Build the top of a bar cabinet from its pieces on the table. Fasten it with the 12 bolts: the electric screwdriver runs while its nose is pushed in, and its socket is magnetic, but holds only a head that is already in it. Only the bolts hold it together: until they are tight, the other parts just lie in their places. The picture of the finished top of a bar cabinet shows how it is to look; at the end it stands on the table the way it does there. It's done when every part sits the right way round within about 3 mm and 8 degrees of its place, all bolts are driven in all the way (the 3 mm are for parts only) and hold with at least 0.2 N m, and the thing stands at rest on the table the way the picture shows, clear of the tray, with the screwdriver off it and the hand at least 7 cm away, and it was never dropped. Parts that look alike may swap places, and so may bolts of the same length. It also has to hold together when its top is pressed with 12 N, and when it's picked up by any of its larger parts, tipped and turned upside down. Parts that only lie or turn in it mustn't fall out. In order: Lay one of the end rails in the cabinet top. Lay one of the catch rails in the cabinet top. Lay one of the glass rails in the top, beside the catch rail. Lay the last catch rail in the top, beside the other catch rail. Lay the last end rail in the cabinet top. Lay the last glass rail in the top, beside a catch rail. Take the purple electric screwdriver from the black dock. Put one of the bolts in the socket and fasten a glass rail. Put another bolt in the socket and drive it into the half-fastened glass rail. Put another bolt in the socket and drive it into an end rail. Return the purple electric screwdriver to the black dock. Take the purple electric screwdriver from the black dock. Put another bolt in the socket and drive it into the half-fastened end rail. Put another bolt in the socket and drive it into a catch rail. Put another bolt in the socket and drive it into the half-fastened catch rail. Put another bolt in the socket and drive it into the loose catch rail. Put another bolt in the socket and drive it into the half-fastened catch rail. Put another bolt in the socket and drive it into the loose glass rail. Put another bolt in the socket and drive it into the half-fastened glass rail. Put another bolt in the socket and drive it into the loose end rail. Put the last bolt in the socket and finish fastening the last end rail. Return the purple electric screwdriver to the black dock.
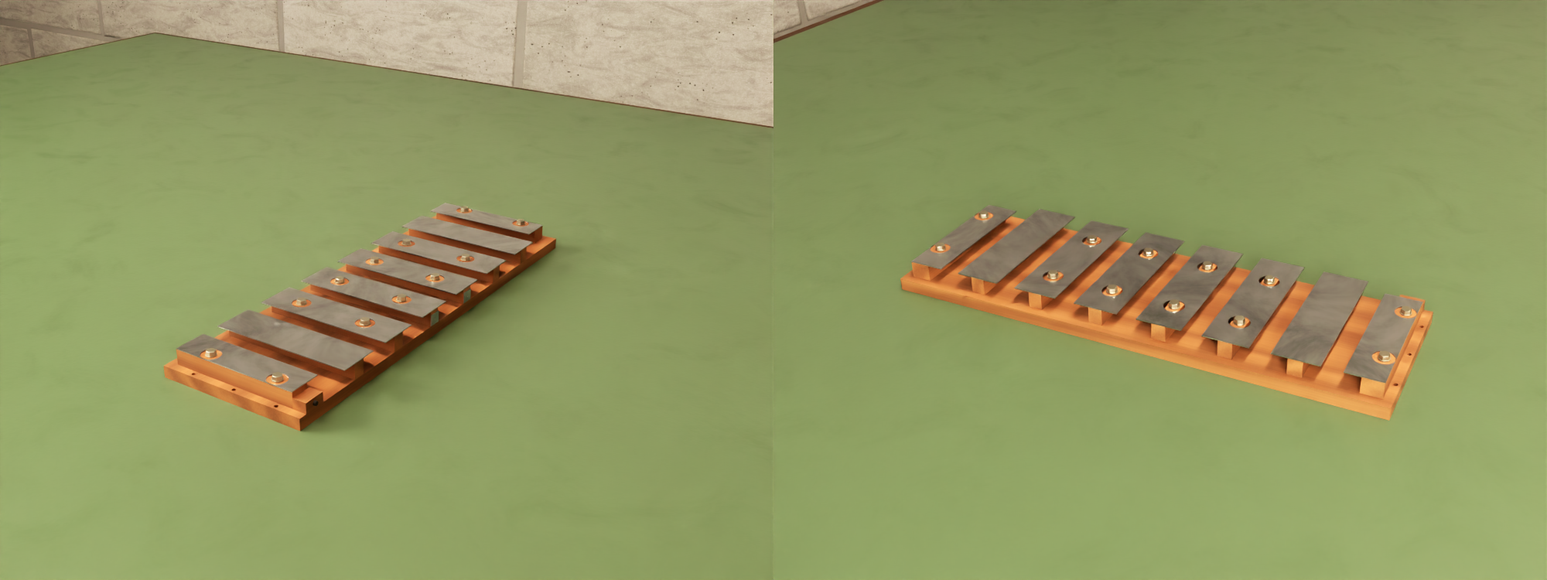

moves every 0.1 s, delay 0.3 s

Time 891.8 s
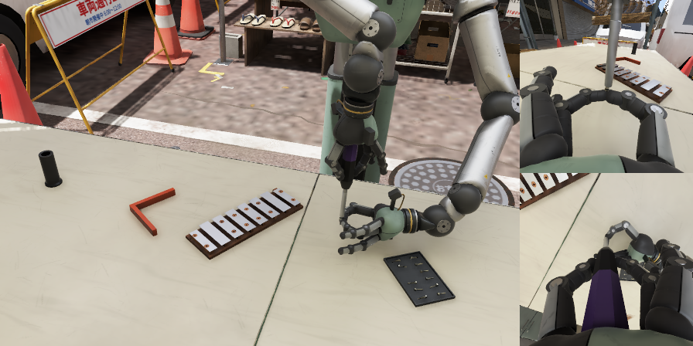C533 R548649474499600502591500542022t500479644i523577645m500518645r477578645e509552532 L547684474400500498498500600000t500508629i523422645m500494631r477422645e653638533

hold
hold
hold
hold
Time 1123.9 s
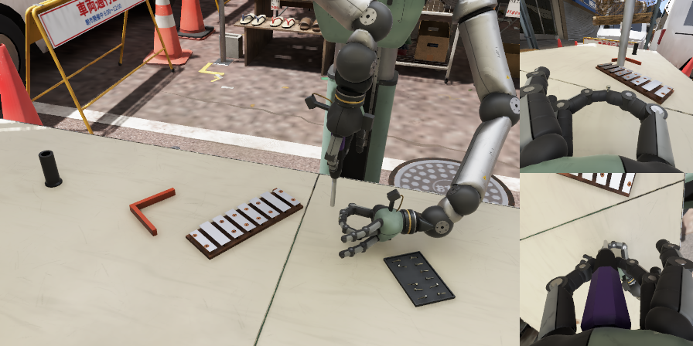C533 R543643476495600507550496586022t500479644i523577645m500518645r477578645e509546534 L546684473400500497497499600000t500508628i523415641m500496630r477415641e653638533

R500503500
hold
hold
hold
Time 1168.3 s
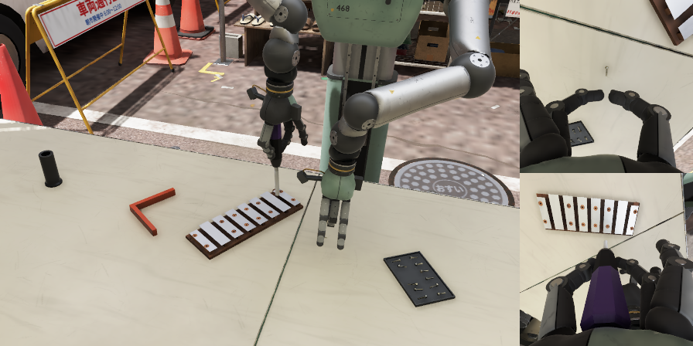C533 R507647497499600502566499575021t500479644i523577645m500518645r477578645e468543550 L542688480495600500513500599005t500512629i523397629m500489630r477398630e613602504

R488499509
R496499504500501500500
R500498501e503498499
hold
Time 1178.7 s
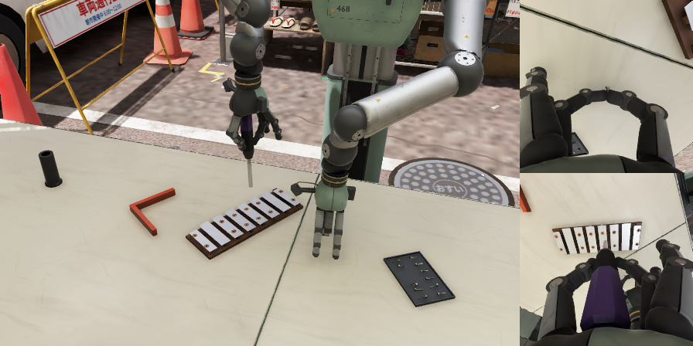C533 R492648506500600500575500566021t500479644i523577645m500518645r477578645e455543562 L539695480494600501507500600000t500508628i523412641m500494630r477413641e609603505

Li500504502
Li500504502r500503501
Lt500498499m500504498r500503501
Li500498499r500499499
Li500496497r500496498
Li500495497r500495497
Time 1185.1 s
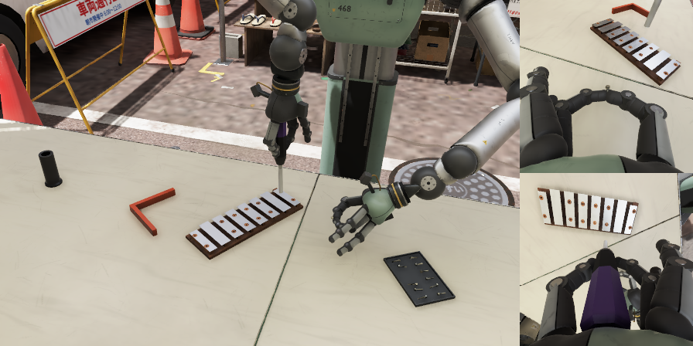C533 R515645492497600504558498582021t500479644i523577645m500518645r477578645e477542545 L544685475406534499500501600000t500507629i523414641m500495630r477415641e662627526

R528494484501491500500 L502499501501499511500i500503502r500505503
R528497484501492501500 Li500504502r500504502
R529499482501494501500 Li500504502r500503502
R530500482501495500500 Li500502501r500502501
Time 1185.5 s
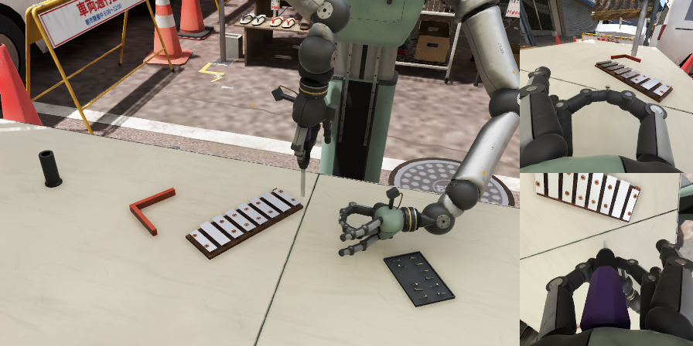C533 R526643485495600507548496588021t500479644i523577645m500518645r477578645e489541539 L547684474400501498498500600000t500507628i523416642m500495630r477418643e657634530

R527501485 Li500502501r500502501
R523503487 L500499501i500502501
R518505491
R513505494
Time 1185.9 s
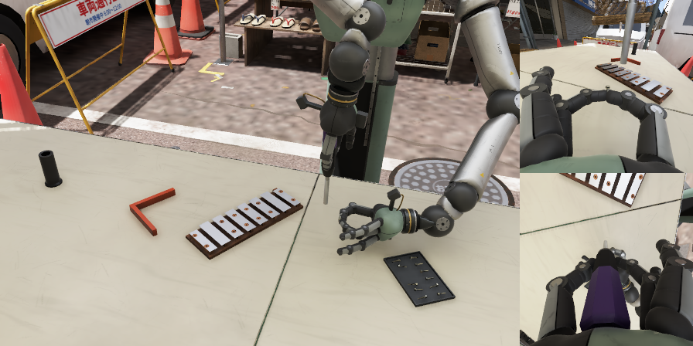C533 R541643477494599508539495592021t500479644i523577645m500518645r477578645e511545533 L546684474400500498498499600000t500507628i523419644m500495630r477421645e655635531

R506503497 Li500501500
R501503500
Lt500497499i500501500
hold
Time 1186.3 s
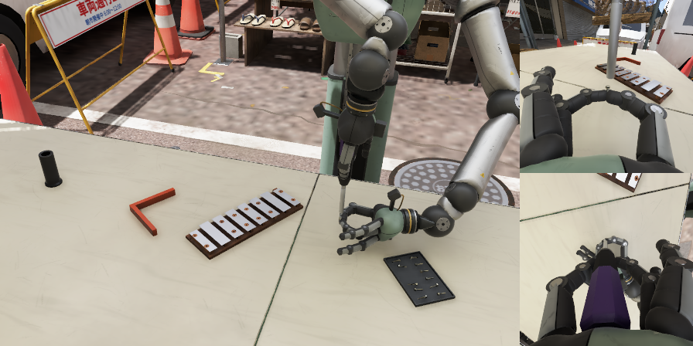C533 R547646473494599508539495592021t500479644i523577645m500518645r477578645e519549532 L547684474400500498498499600000t500507628i523421645m500495630r477422645e655635531

hold
hold
hold
hold
hold
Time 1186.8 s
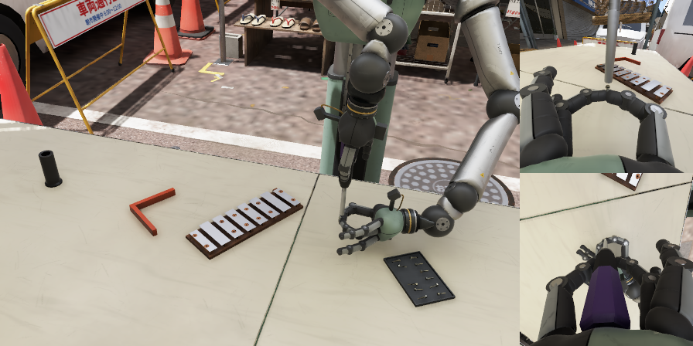C533 R547646473494600508539495592021t500479644i523577645m500518645r477578645e519550532 L546684474400500498498499600000t500507629i523422645m500495630r477422645e655635531

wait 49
R499500502
R498502502500501500500
R498504502
R499504502
hold
R500499502
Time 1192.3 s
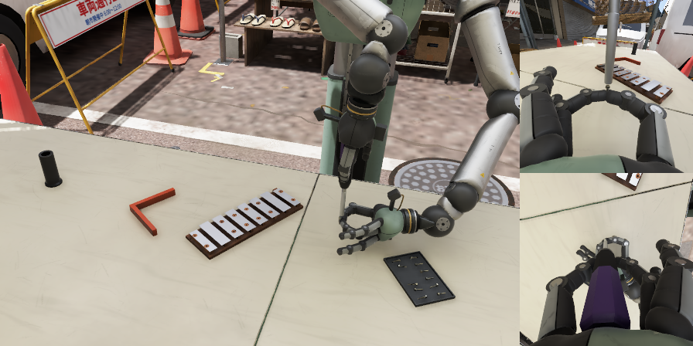C533 R547648473494599508540495591021t500479644i523577645m500518645r477578645e519551532 L546684474400500498498499600000t500507629i523422645m500495630r477422645e655635531

hold
hold
hold
hold
hold
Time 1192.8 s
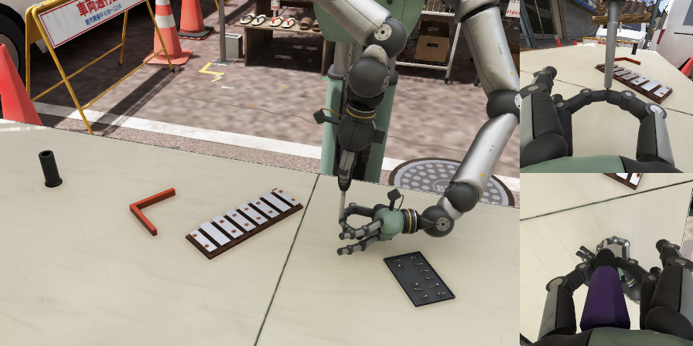C533 R547649473494599508540495591021t500479644i523577645m500518645r477578645e519551532 L546684474400500498498499600000t500507629i523422645m500495630r477422645e655635531

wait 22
R499498502
R499496502
hold
hold
hold
hold
hold
hold
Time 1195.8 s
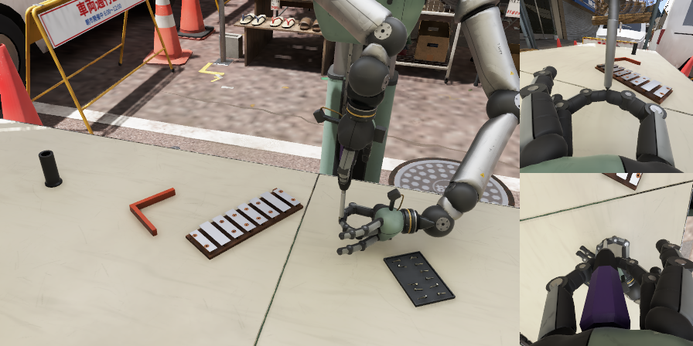C533 R547648473494599508540495591021t500479644i523577645m500518645r477578645e519551532 L546684474400500498498499600000t500507629i523422645m500495630r477422645e655635531

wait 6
R499497503
R498496503500499500500
R498496502500497500500
R498497501500495500500
R499498502500494500500
R499498502500496500500
hold
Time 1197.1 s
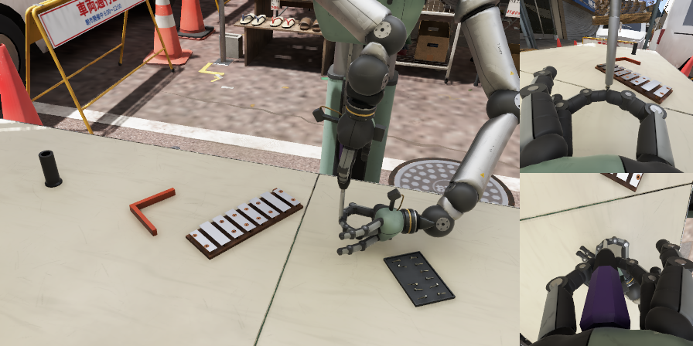C533 R547647473494599508537495593021t500479644i523577645m500518645r477578645e519550532 L546684474400500498498499600000t500507629i523422645m500495630r477422645e655635531

hold
hold
hold
hold
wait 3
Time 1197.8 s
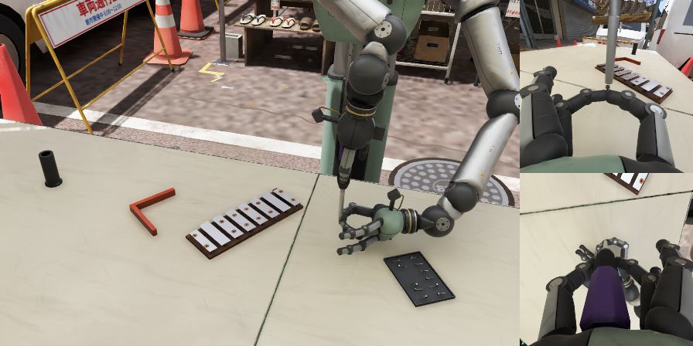C533 R547647473493599508533495594021t500479644i523577645m500518645r477578645e519550532 L546684474400500498498499600000t500507629i523422645m500495630r477422645e655635531

hold
hold
hold
hold
hold
Lm500507495
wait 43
R500499502
R499500502
R499502501
R499503501
hold
hold
hold
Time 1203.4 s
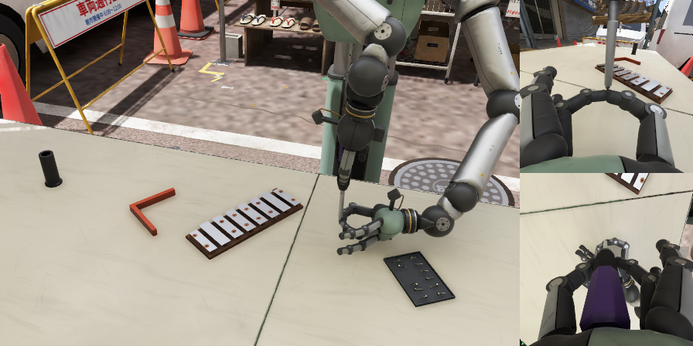C533 R547649473493599508533495594021t500479644i523577645m500518645r477578645e519550532 L546684474400500498498499600000t500507629i523422645m500495630r477422645e655635531

R499499502
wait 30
R499497502
R499496502
hold
L500499502
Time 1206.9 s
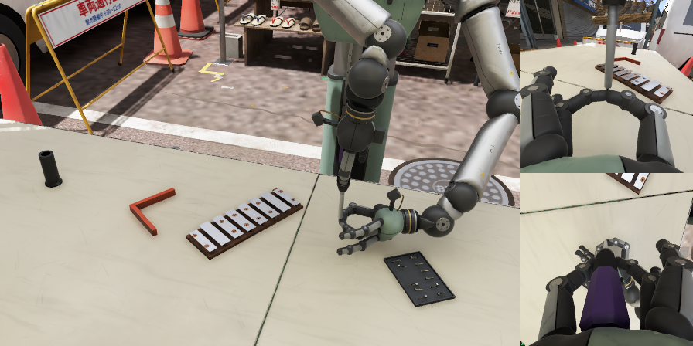C533 R547649473493599508533495594021t500479644i523577645m500518645r477578645e519551532 L546684474400500498498499600000t500507629i523422645m500495630r477422645e655635531

hold
hold
hold
hold
hold
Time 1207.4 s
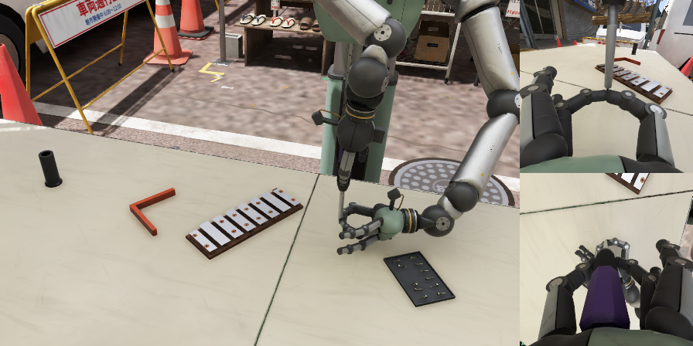C533 R547649473493599508533495594021t500479644i523577645m500518645r477578645e519551532 L546683474400500498498499600000t500507629i523422645m500495630r477422645e656635531

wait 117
Lt500498499m500506496
Lt500499499m500503498
Lt500501500m500499500
hold
Lt500501500m500499500
L499499501t500501500m500499500
Lt500503500i500497499m500497500r500497499
Lt500504500i500488494m500495500r500488494
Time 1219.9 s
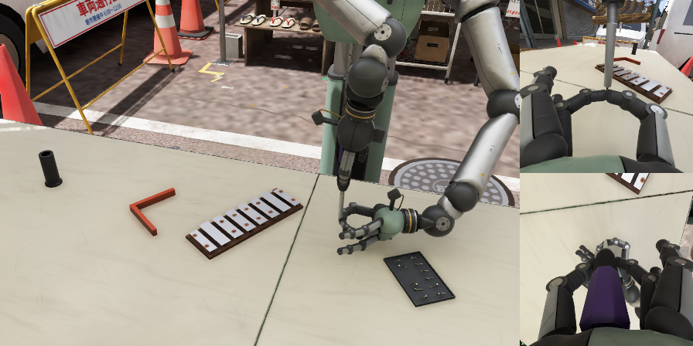C533 R547649473493599508533495594021t500479644i523577645m500518645r477578645e519551532 L546684474400500498498499600000t500508629i523422645m500494631r477422645e656635531

Li500484491r500484491
Li500485491r500483489
Li500487491
Li500491493r500492493
Lr500495496
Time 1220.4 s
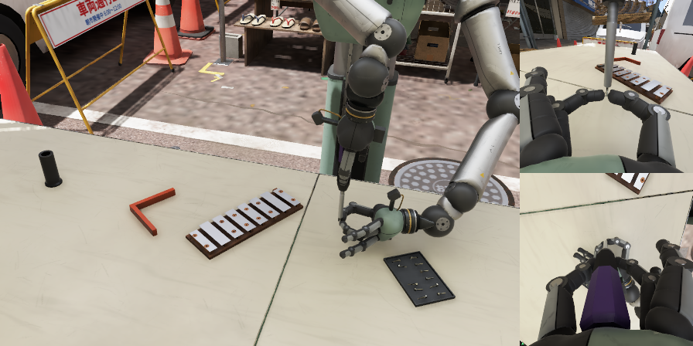C533 R547649473493599508533495594021t500479644i523577645m500518645r477578645e519551532 L546684474400500498498499600005t500512629i523410639m500490631r477409639e655635531

R497497502 L503499502i500497497r500496496
R494496502 L507499502499500499500i500498498
R488494504 L515500498499500495500i500498498
R482494507500502500500 L523500493498500489500i500497497r500497498
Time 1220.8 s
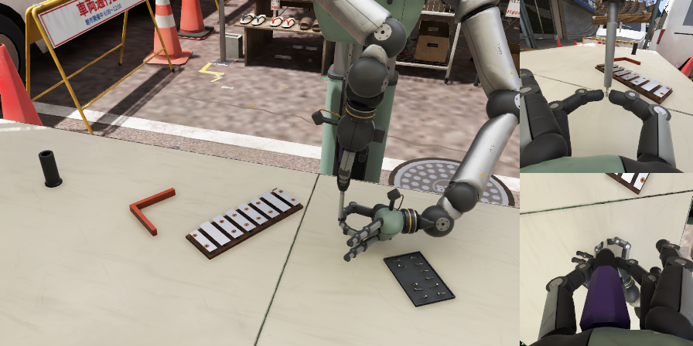C533 R546648473493599508533495594021t500479644i523577645m500518645r477578645e519551532 L547684474400500498498499600006t500512629i523399631m500489631r477401632e656635531

R475496512500506500500 L529499486497501480500
R471500518500509500500e466493506 L532497481496501472500r500497497e529462478
R466503524499512501500 L536496476495502465500i500496497
R464505530499514501500 L538497475495503460500
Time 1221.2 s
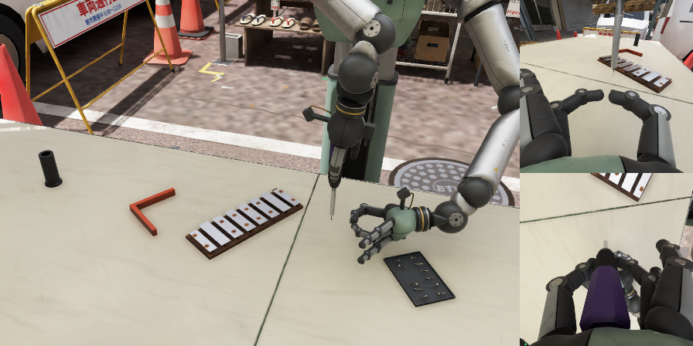C533 R539647475494599508537495593021t500479644i523577645m500518645r477578645e511548533 L556685470401517498499502600006t500512629i523400631m500489631r477399631e665629529

R464507532500515501500 L538497473495503457500i500498498
R465510532500516501500 L538499473495504456500
R468510530500516501500 L538501474496505458500
R469509528500514501500e467503515 L537503476497505460500
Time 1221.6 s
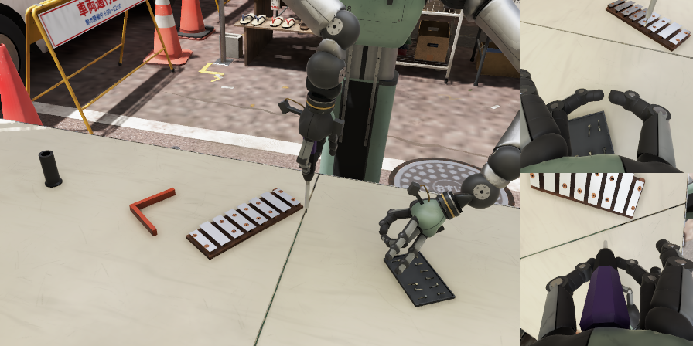C533 R526649484494599508552496585021t500479644i523577645m500518645r477578645e496546536 L571685461421561498503507600006t500512629i523397629m500489631r477398629e672614520

R474509524500512501500 L531505480498505465500
R479510518500509500500 L522505483499504472500
R487510512500505500500 L513506489500502481500
R494509506500502500500 L506505496500501490500
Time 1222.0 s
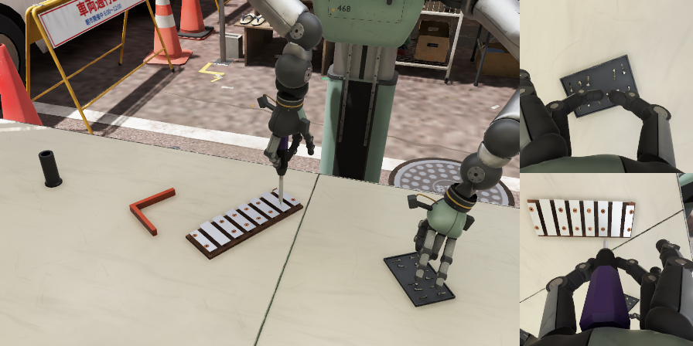C533 R510655497494599509572498570021t500479644i523577645m500518645r477578645e475548544 L591688448475597498515506599006t500512629i523397629m500489631r477397629e655596504

R499505502 L502504501500501496500
R501502501
R501500501
R500500501
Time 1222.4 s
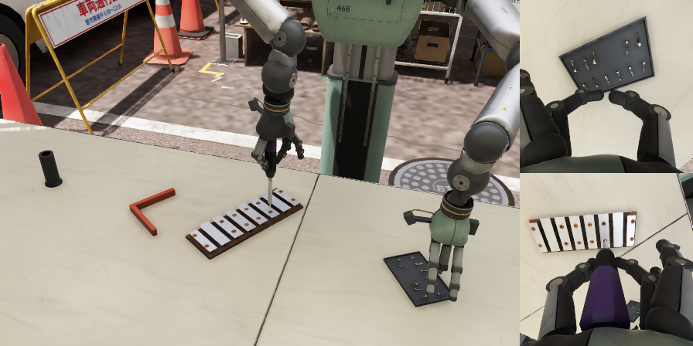C533 R506659500495599509575498566021t500479644i523577645m500518645r477578645e471550545 L596690445493600499518502598006t500512629i523397629m500489631r477397629e644594501

hold
hold
L500499501
R500498501
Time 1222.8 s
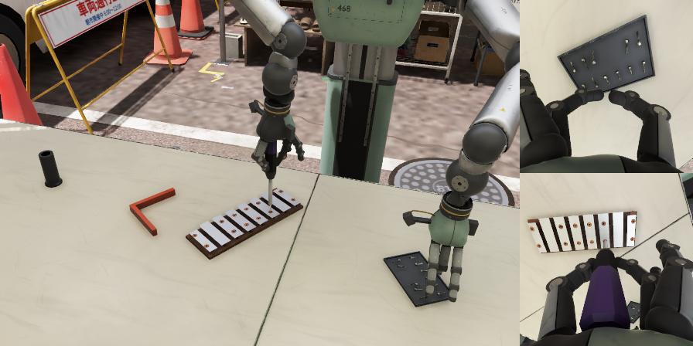C533 R506660500495599509575498566021t500479644i523577645m500518645r477578645e471551545 L596690445493600499519502598006t500512629i523397629m500489631r477397629e643594501

hold
hold
hold
L500499502
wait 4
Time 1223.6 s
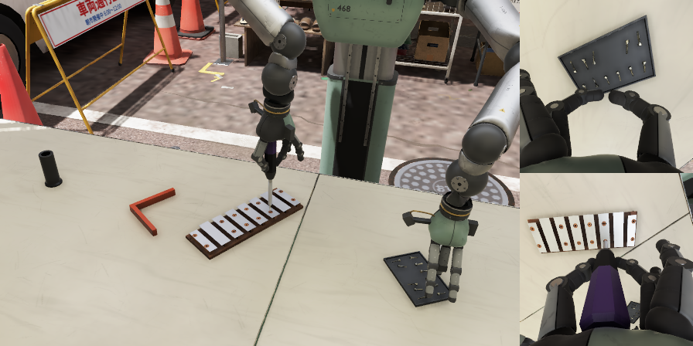C533 R506660500495599509575498566021t500479644i523577645m500518645r477578645e471551545 L596690445493600499519502598006t500512629i523397629m500489631r477397629e643594501

hold
hold
hold
hold
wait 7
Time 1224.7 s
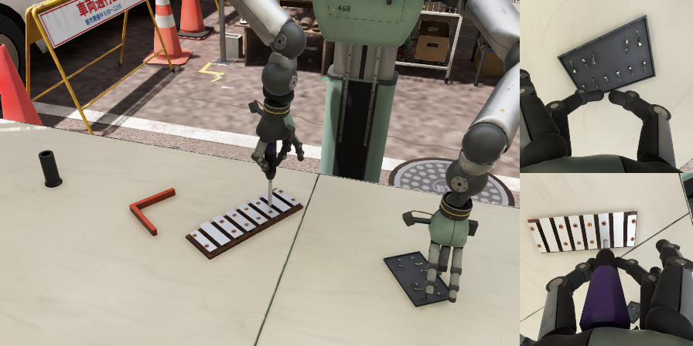C533 R506660500495599509575498566021t500479644i523577645m500518645r477578645e471551545 L596690445493600499519502598006t500512629i523397629m500489631r477397629e643594501

hold
hold
hold
hold
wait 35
